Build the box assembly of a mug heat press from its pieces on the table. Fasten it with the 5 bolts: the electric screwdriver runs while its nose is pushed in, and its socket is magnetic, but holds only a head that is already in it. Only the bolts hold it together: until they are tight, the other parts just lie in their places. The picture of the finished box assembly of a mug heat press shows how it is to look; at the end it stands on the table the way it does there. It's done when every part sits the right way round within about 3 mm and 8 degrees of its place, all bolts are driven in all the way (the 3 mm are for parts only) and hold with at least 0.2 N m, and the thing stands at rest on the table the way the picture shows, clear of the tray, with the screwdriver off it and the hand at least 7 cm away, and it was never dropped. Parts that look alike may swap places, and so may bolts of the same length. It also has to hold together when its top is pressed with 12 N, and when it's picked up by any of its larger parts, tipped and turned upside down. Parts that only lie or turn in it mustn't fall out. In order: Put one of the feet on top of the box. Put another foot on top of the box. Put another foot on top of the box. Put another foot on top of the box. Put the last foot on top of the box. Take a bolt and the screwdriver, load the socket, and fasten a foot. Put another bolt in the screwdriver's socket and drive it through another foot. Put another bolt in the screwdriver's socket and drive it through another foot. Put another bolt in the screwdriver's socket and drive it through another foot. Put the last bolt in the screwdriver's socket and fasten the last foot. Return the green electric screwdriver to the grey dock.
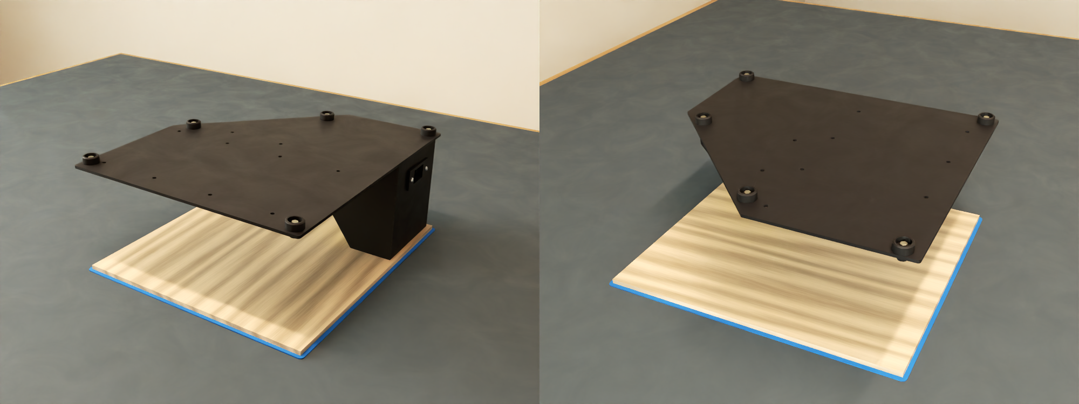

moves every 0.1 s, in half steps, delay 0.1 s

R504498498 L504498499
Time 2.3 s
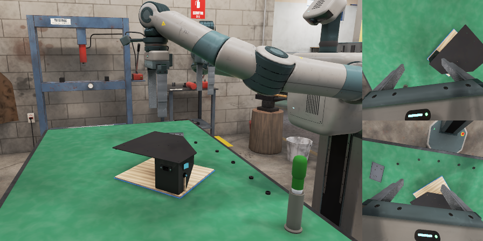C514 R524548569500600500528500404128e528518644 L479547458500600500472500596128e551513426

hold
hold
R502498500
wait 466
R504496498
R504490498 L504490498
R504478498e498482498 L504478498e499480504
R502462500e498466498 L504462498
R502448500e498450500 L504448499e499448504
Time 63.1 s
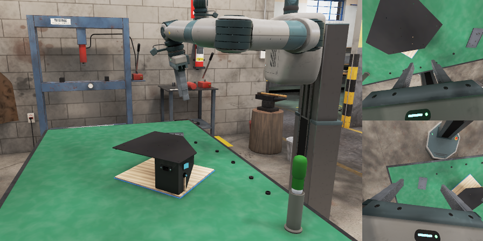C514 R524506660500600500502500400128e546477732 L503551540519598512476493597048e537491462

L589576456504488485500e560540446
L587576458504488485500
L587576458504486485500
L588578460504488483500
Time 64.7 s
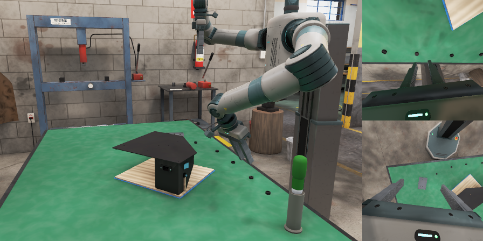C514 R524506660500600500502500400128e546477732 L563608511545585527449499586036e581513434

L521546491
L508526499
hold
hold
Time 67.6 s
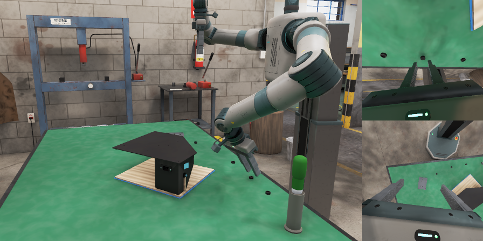C514 R524506660500600500502500400128e546477732 L568617509546584528449500586036e583516434

L501514506
L503520506
L502520504
L502516502
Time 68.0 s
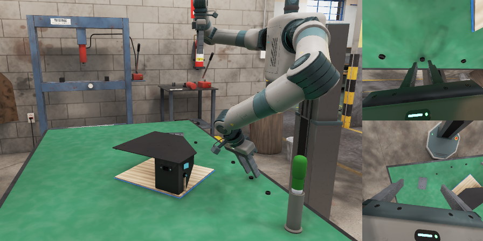C514 R524506660500600500502500400128e546477732 L568620509546584528449500586036e582518435

L502510502
L502506502
L502504502
hold
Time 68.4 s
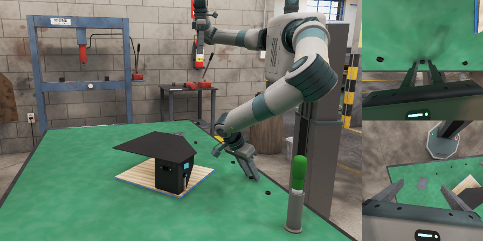C514 R524506660500600500502500400128e546477732 L568622510546584528449500586036e581519435

L500502500500500500493
hold
L502502502500500500493
hold
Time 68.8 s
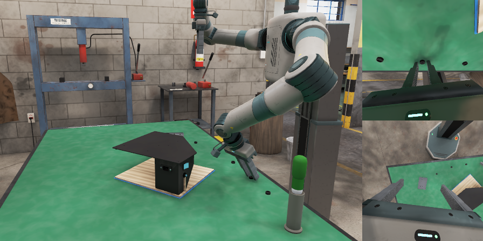C514 R524506660500600500502500400128e546477732 L568622510547584528449500586029e581519435

L504502499500500500493
hold
L504502499500500500493
hold
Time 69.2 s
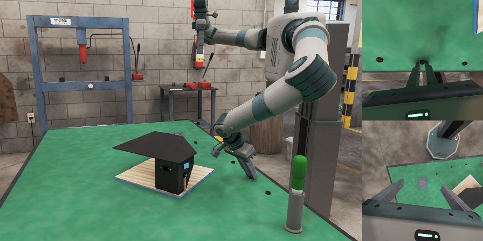C514 R524506660500600500502500400128e546477732 L568622510547584528449500586017e581519435

hold
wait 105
R503506492498500498500e502494502 L502486502
R506516483493502493500e507490505 L501466506
R509530473488504487500e509492507 L492442529510504503500
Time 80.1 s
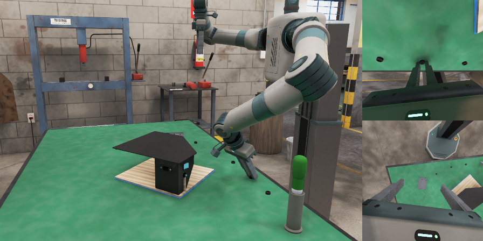C514 R524507659501600499502499400128e546477732 L568621510547584528449500586017e581519435

R510540466484506482500e509502507 L483426559525508507500
R508546465481506478500 L478428577538512509500e492490499
R506542465479506477500 L476434582542514511500
R506538465479506477500 L476446578544514512500
